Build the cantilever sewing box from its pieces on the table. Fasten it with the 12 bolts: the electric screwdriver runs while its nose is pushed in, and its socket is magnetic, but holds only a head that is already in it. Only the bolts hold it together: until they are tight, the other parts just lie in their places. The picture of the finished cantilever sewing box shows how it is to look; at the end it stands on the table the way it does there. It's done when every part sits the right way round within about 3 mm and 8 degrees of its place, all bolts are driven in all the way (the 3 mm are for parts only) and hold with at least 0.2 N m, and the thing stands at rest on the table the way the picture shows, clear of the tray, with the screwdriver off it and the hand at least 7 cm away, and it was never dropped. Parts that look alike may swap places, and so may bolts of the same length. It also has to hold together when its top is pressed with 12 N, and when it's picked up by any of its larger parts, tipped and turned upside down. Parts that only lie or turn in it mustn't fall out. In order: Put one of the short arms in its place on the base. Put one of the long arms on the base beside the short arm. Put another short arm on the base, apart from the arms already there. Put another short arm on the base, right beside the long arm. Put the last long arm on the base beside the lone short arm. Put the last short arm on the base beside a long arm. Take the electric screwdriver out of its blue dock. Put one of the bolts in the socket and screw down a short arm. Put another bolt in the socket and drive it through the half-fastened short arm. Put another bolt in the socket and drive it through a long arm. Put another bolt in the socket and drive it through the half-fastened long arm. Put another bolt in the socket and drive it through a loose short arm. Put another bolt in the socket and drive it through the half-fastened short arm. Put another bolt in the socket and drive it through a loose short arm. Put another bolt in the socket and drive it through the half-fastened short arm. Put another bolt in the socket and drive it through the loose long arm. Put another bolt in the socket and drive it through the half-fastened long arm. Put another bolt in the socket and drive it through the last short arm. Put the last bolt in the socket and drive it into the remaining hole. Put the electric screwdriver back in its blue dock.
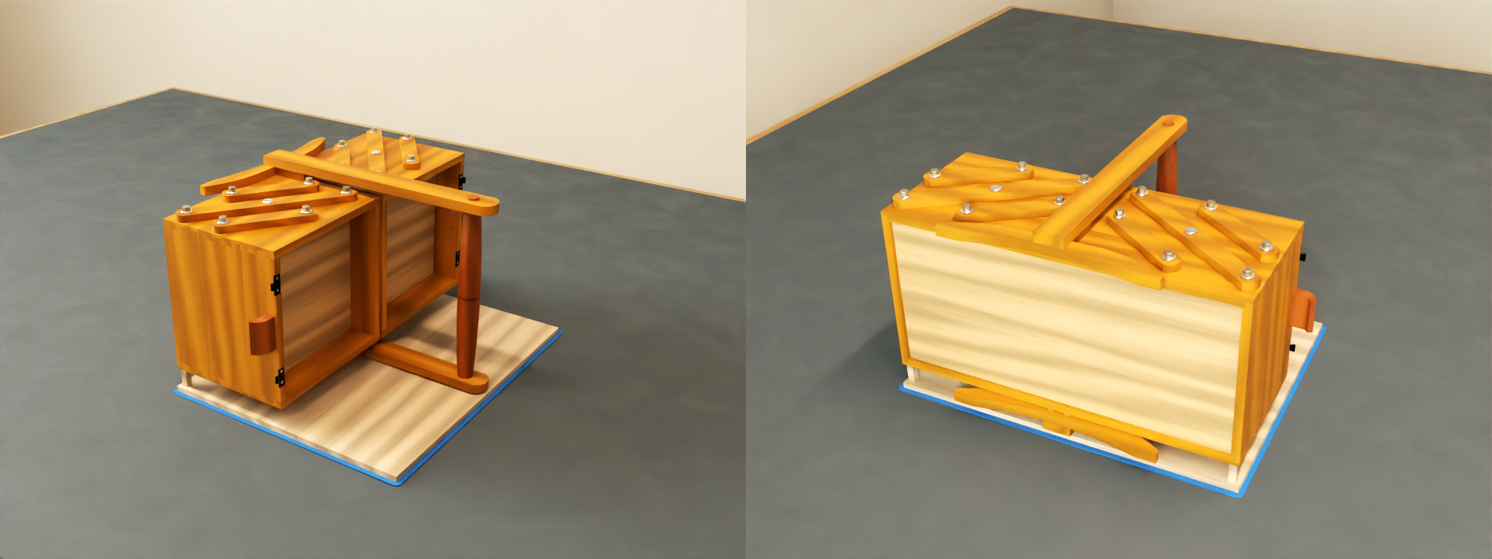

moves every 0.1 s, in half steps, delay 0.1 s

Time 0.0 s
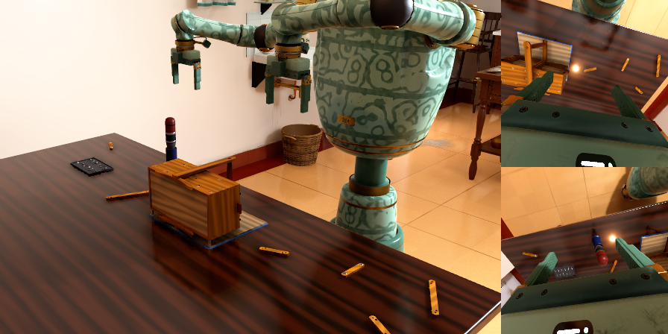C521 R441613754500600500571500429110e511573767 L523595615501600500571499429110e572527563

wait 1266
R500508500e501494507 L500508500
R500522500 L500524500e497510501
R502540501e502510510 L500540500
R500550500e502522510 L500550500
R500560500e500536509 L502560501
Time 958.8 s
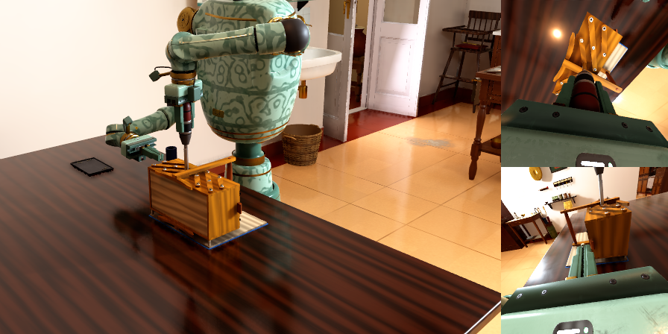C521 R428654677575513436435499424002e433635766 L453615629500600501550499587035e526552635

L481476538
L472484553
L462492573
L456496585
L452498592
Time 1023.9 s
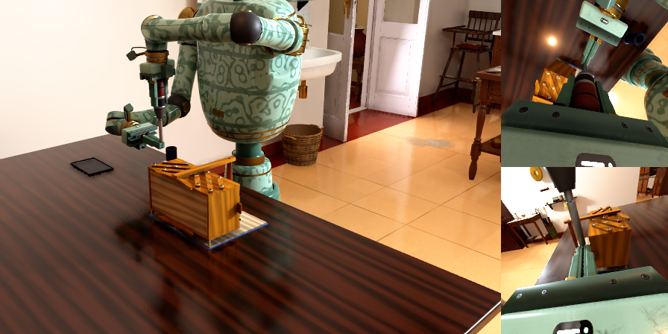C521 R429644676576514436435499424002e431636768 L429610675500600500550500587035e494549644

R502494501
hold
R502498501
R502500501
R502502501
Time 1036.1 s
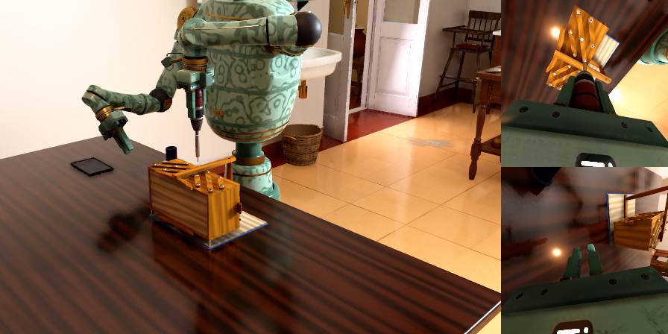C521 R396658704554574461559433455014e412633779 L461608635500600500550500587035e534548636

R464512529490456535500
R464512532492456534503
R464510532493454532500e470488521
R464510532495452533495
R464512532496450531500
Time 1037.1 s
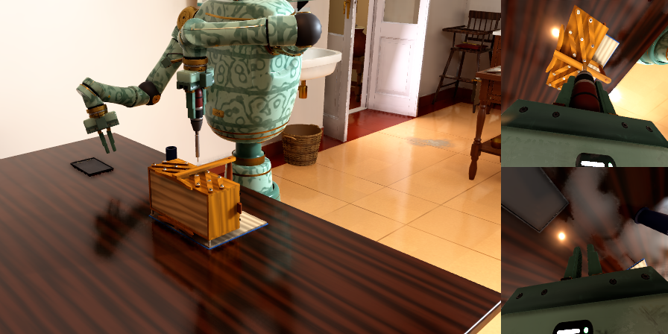C521 R376664720526596490590480539012e401628786 L461608635500600500550500587035e534548635

R465510534506446521500
R464510533508446520500
R464510533508444520496
R464508532509446518500
R464508532513446515500
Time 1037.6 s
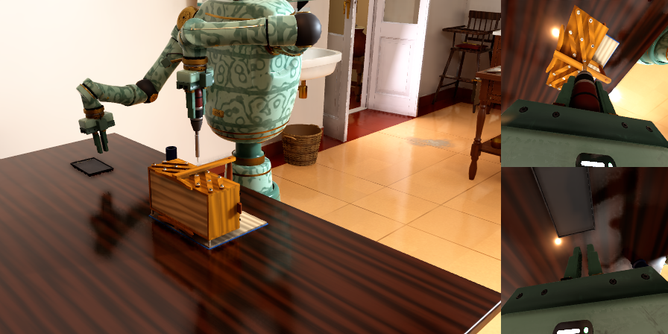C521 R368667727511599503566491574011e399627788 L461608635500600500550500587035e534548635

R464508533515444514500e493496505
R464508533516446512500
R464508533517446511500
R463506531520446510503
R463506531521446508500
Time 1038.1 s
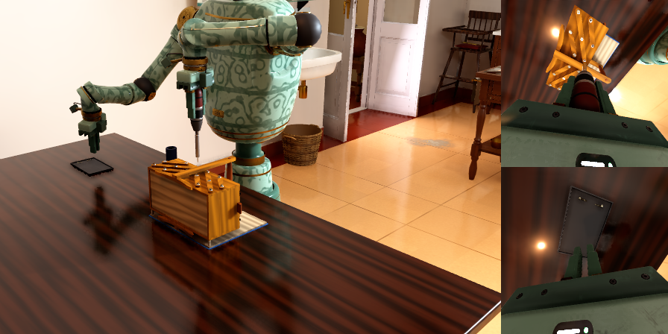C521 R359669736494598518525484596011e396626790 L461608635500600500550500587035e534548635

R464506532523448507496
R464506532524446505500
R464506532526448502500
R464506532529450501500
R464506532529450501500
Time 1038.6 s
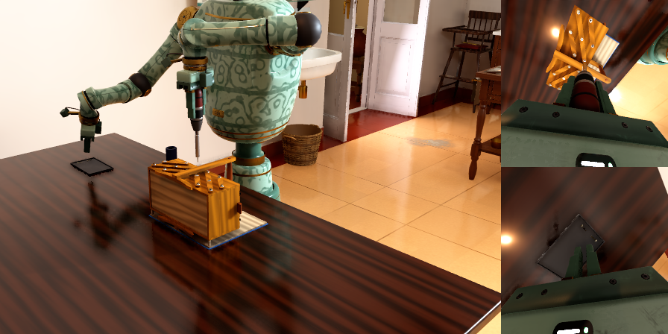C521 R350672744478592532479464591009e392622793 L461608635500600500550500587035e534548635

R465506530529454501500
R469508527527460500500
R476510522521468499500
R484512514513478500500
R491514509509488500500
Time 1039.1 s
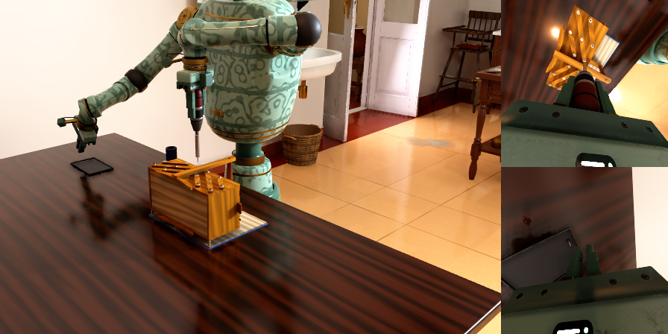C521 R342674751464583542448444565009e388619795 L461608635500600500550500587035e534548636

R496512503
R500508500500498500500
hold
hold
hold
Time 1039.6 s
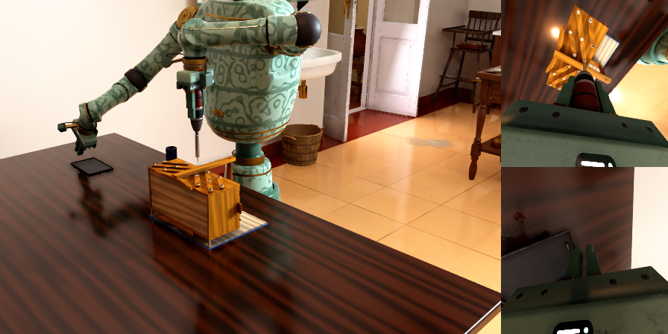C521 R340677752462581544445442560009e388619794 L461608635500600500550500587035e534548635

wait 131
R502500501 L502498501
R502504501 L499502502
R500508500 L499506502
R500512500 L498510504
R498514499 L498510504
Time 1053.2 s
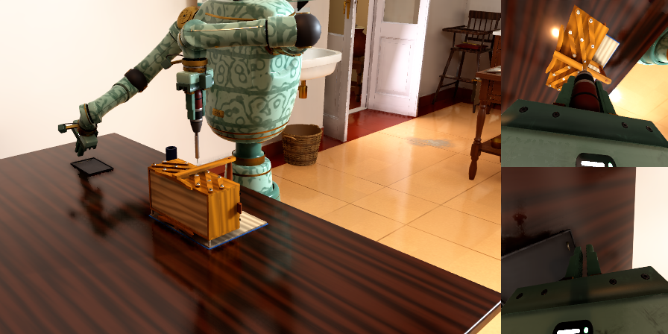C521 R340678752462582543445442560009e388619794 L460609635500600500550500587035e533549635

R497516501 L499506502
R499514502 L500504500
R501512503 L502504501
R502510501 L502504501
R500508500 L501502503
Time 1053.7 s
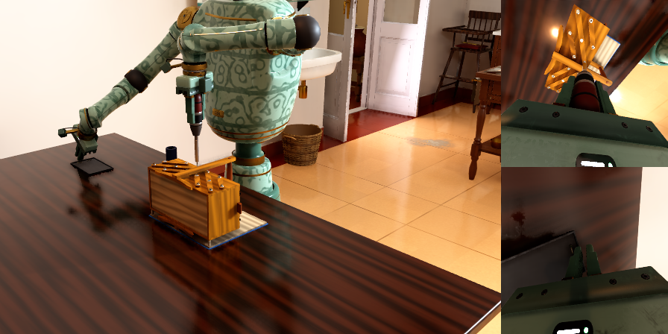C521 R340682752462581544445442560009e389619793 L460612635500600500550500587035e533550635

R501506498 L501502503
R504504497 L499502502
R504502495 L500502500
R504500495 L502502501
R504498495
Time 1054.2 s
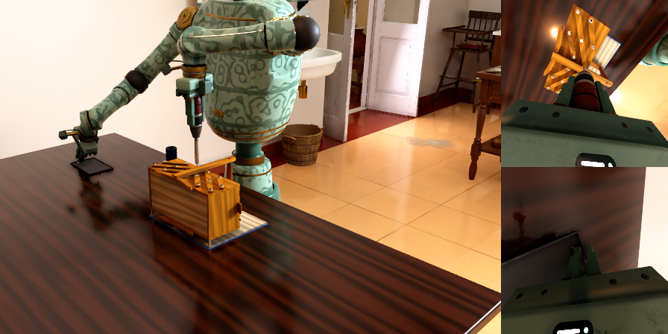C521 R341683751462581544445442560009e389620792 L460613635500600500550500587035e533551635

R506498496 L501498503
R506496496
R504492495498500499500
R504490497495500496500
R503490499491500491500
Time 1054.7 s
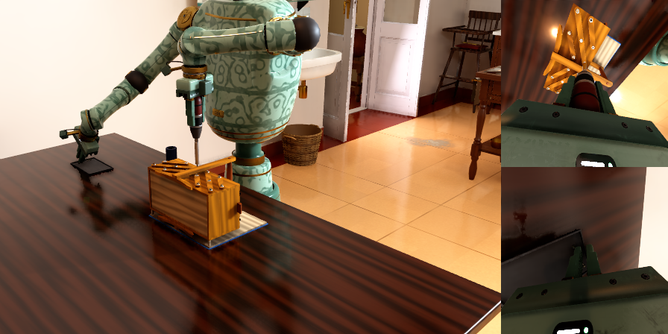C521 R342682749462582543444443560009e389620791 L460613635500600500550500587035e533551635

R503490499485500486500
R504492497478500480500
R504494495474500476500
R504496495472500475500
R504496495470500474500
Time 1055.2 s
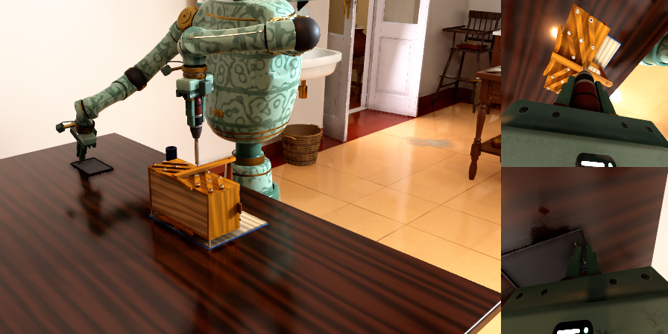C521 R343680749476593528437463568009e387618797 L460613635500600500550500587035e533551635

R506494496471502472500
R507494495474500476500
R504494495477500480500
R504494497483500485500
R503496499487500489500
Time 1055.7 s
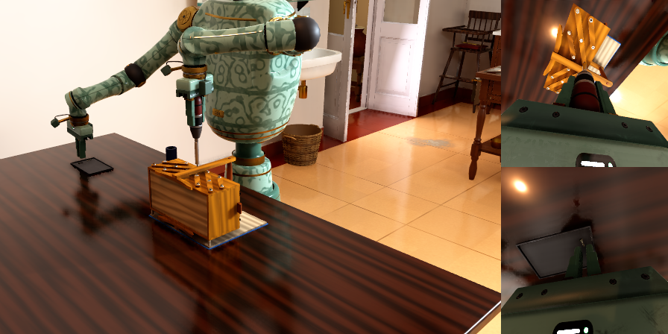C521 R344679748496600505433494574009e386616804 L460613635500600500550500587035e533551635

hold
R500500500497502496500
R500498500
R500498500500500500500
hold
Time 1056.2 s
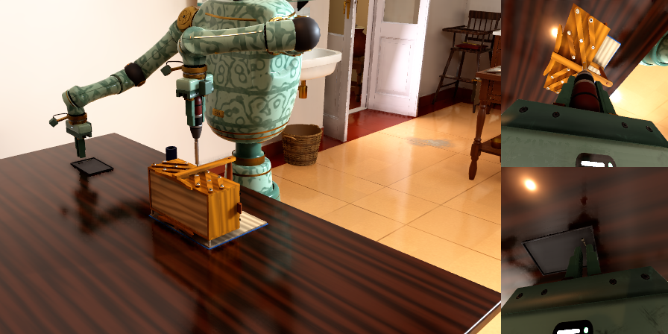C521 R344679747501600501433500574009e385615805 L460613635500600500550500587035e533551635

hold
hold
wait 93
R502502501500498500500
R501504503500496500500
R501508503500492500500
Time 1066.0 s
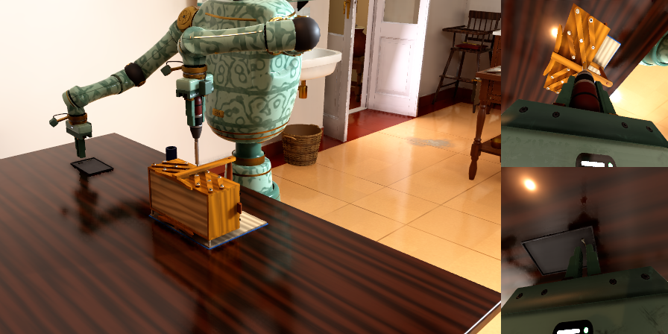C521 R344679747500600501432499573009e385615805 L460613635500600500550500587035e533551635

R499512502500488500500
R501516503500486500500
R501516503500486500500
R501514503500488500500 L502500501
R499512502500492500500 L502502501
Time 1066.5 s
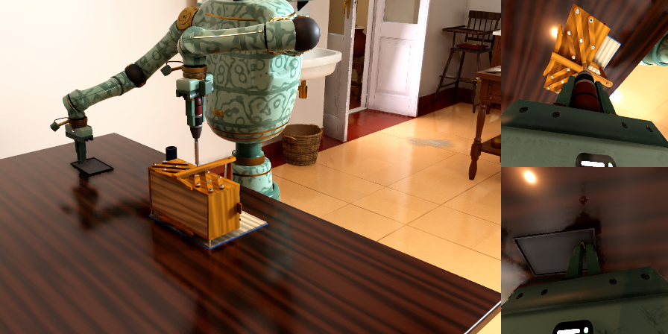C521 R344683748501600501424500566009e386616805 L460613635500600500550500587035e533551635

R500508500499496502500 L500502500
R500506500 L500500500
R499506502
R500504500
R500502500 L501498503
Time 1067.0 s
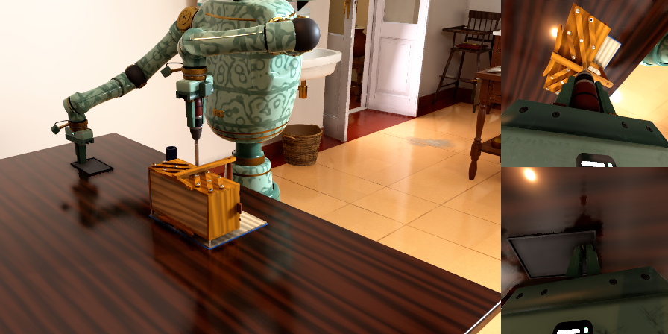C521 R343685748500600501423499563009e386617804 L460614635500600500550500587035e533551635

R502502501
hold
R502502501501500498491
hold
L500498500
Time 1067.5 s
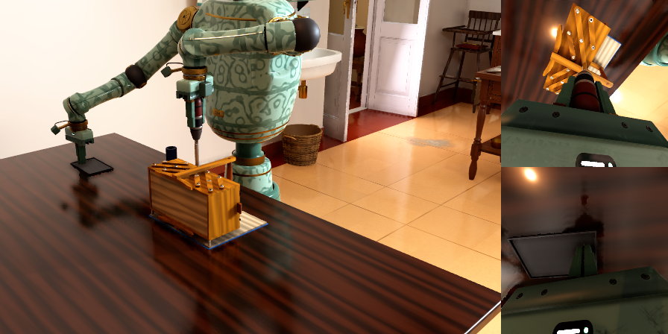C521 R344685748500600501423500563002e387617803 L460614635500600500550500587035e533551635

hold
hold
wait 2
L500502500
L500504500
L500508500
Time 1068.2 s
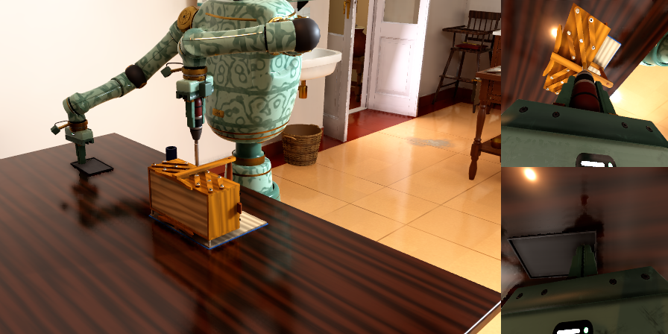C521 R344685748500600501423500563002e386617803 L460614635500600500550500587035e533552635

L500510500
R500498500 L500510500
R500494500 L502510501
R503488499500502500500
R504482495498506499500
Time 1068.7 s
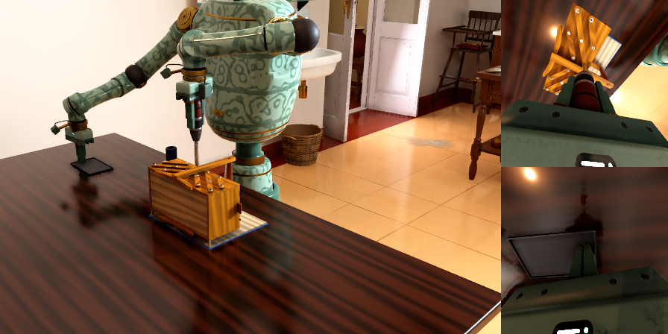C521 R344685748501600501423500563002e386617803 L460615635500600500550500587035e533552635

R511480492497516496500
R516478486497526492500
R525484481495536488500
R531486473494546486500 L500508500
R534490472495552484500
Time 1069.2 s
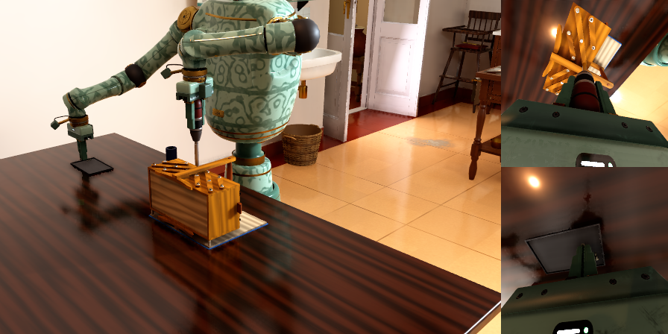C521 R347680745505600498435505576002e386616804 L460615635500600500550500587035e533552635

R535490470495554484500 L502508501
R537490469495554482500e511512496
R537490469496554480500
R537490469497554479500
R535490470499554479500
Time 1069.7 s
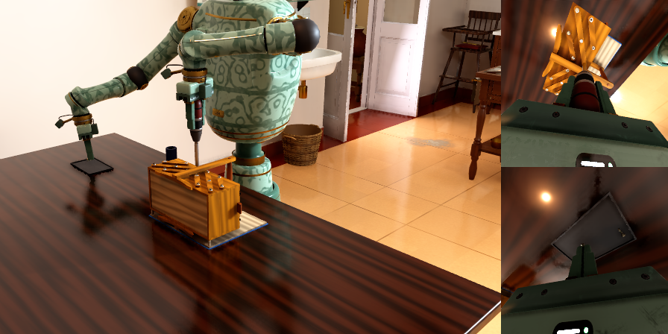C521 R356678737517598488480515597002e388619803 L460616635500600500550500587035e533552635

R535490470502552479500 L500508500
R535488470503552477500
R536488468503552475500
R535490470503550475500
R536490468504550473500
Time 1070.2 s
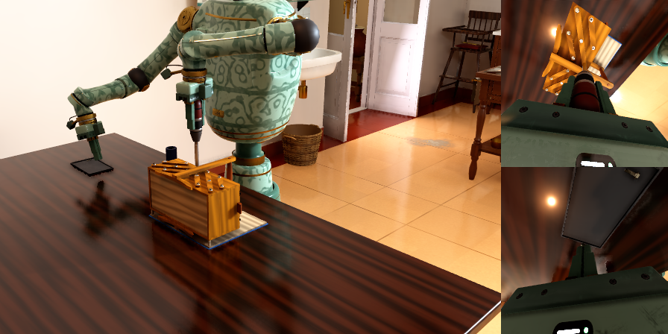C521 R366675729529593477534512593002e389620802 L460616635500600500550500587035e532552635

R535488470505550471500 L503508499
R535488470508550470500
R536488471511548470500
R537488469511548470500 L500508500
R535488470511546470500
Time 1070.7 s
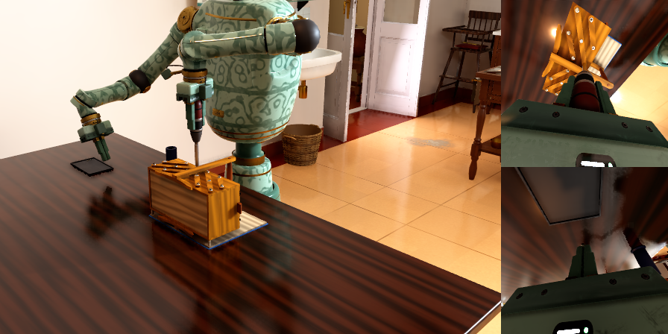C521 R374672722539587469570495571002e390621801 L460616635500600500550500587035e533552635

R536490471511546468500e512510490
R536488471512544466500
R536488471515544465500
R535488470515544465500
R535488470516542463500
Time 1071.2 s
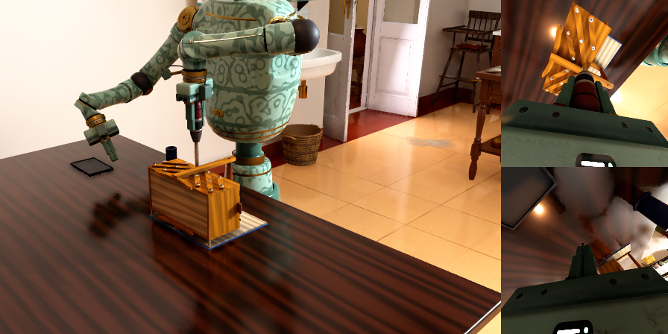C521 R383670714548578460587465536002e392623799 L460616635500600500550500587035e533552635

R536488471518540464500 L501508498
R536488471519538462500
R535488470519538462500
R534488472519538461500
R534486472521536461500 L500508500
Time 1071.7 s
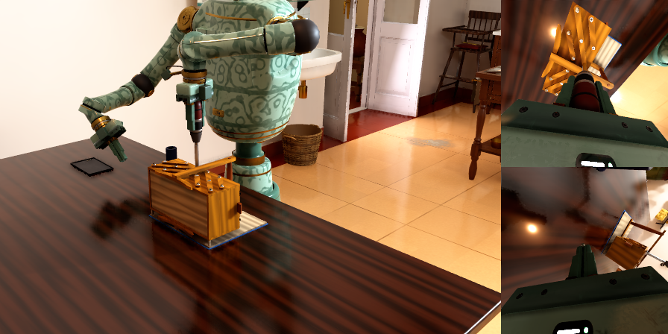C521 R391667707556568453576435497002e394624796 L460616635500600501550499587035e533552635

R535486470522534460500
R535486470522532460500
R534488472523532458500
R534486472523530458500
R534488472524530456500
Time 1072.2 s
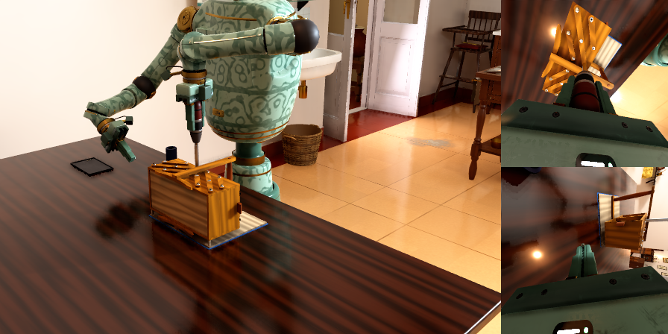C521 R400664699563556447542417462002e396626794 L460617635500600501550499587035e532552635

R532488471526528457500 L501508498
R534488472526526457500
R534486472526524457500e516512486
R534486472527524455500
R535486470527522455500 L502506501
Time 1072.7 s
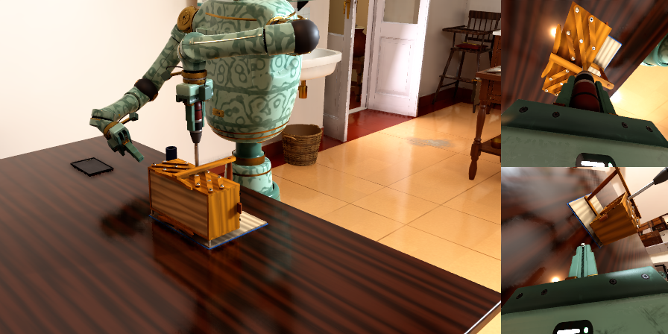C521 R409661692569543442497422438002e399627790 L460617635500600501550499587035e532553635

R534486472527520455500 L502504501
R534488472529518454500 L500502500
R534486472529516454500 L500500500
R534486472529514454500 L500496500
R531486473529514454500 L502500501
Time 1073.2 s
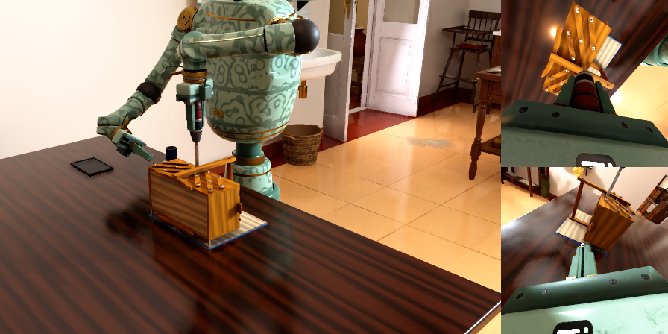C521 R419658685573529439457450425002e402629785 L460616635500600500550500587035e533552635

R531486473529512454500 L500504500
R529486477525510459500 L500508500
R524488478522508464500 L500510500
R519494485518506473500 L500510500
R512496490511504483500
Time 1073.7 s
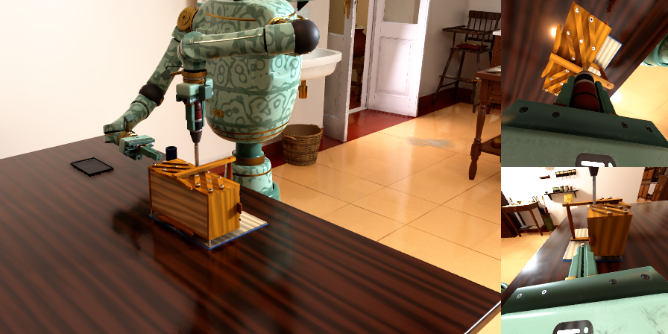C521 R426655678576515437437490423002e405630780 L460617635500600500550500587035e532553635

R506498496504502491500
hold
hold
hold
hold
hold
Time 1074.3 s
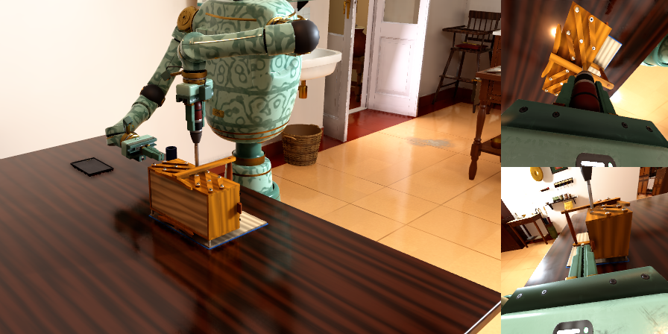C521 R428654677576512436435499424002e406630779 L460617635500600500550500587035e532553635

hold
hold
hold
hold
hold
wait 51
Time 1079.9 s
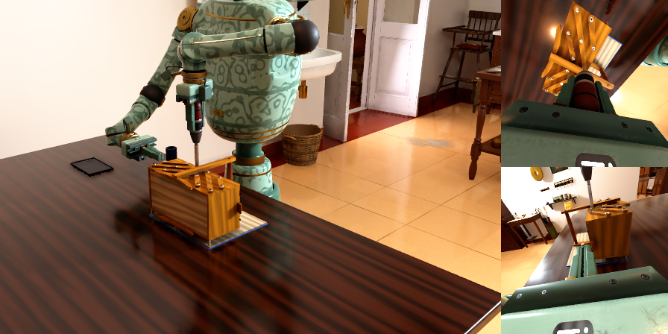C521 R428654677576512436435499424002e406630779 L460617635500600500550500587035e532553635

hold
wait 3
L500504500
L500500500
L500492500
L500486500
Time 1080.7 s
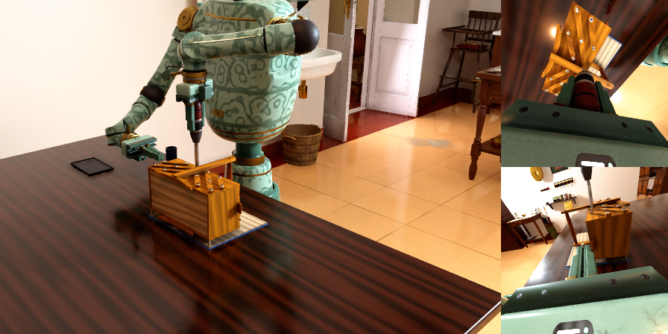C521 R428654677576512436435499424002e406630779 L460616635500600500550500587035e532552635

L498480504
L493470510
L482474527
L469480540
L455488556
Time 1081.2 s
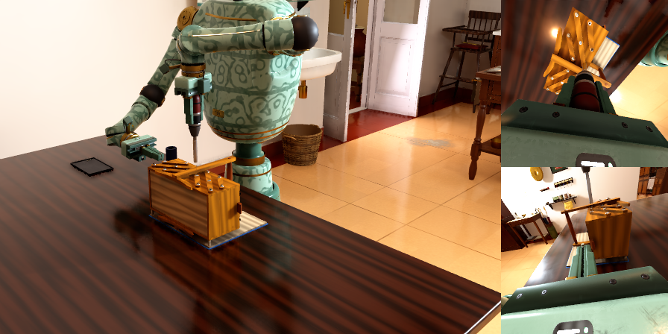C521 R428654677576512436435499424002e406630779 L458612638500600500550500587035e531550635

L445494571
L439498579
L437498583
L436500585
L434500584
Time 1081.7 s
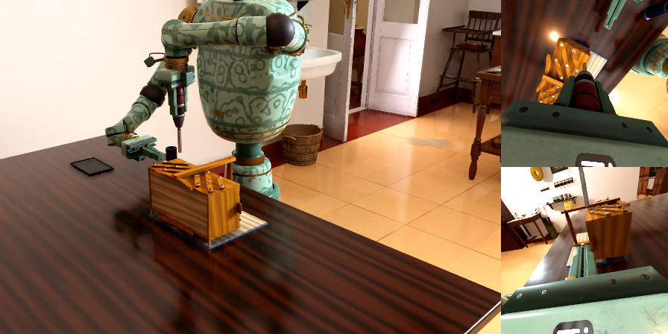C521 R428654677576512436435499424002e406630779 L444611655500600500550500587035e514549637

L441500576
L451498563
L465498545
L476498531
L489498517
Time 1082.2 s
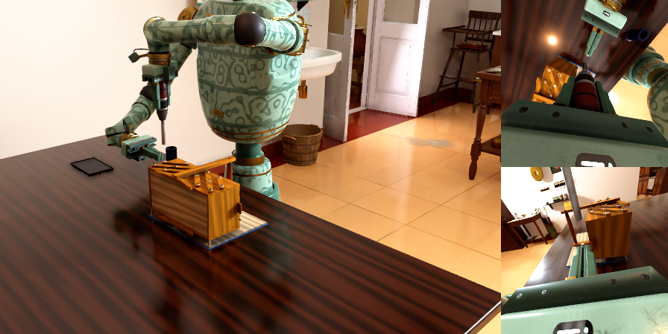C521 R428654677576512436435499424002e406630779 L430611673500600500550500587035e496550643

L496498507
hold
hold
hold
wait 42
R502496501
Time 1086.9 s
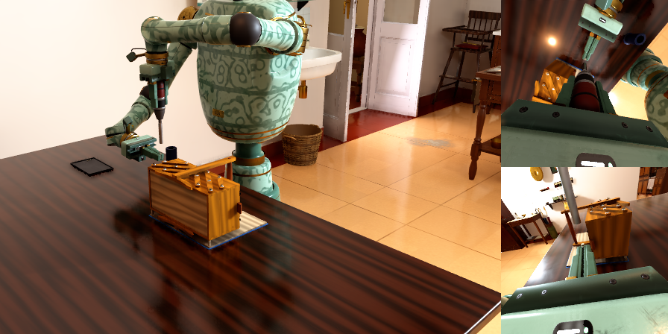C521 R428654677576512436435499424002e406630779 L428611675500600500550500587035e494550644

R503494499
R503490499
R503486499
R504482497
R504478497
